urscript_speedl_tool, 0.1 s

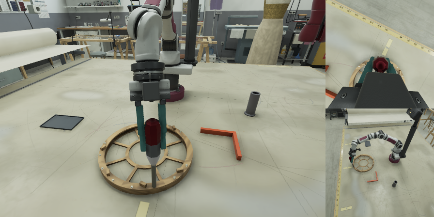R -24 251 284, 5 93 -37, -99 -2 -17, 32. Camera 418, 0 49 87, 100 1 0

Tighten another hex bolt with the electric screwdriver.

speedl(in_tool([0.000, 0.000, 0.000, 0.00, 0.00, 0.00]), a=5)
rq_move(253)
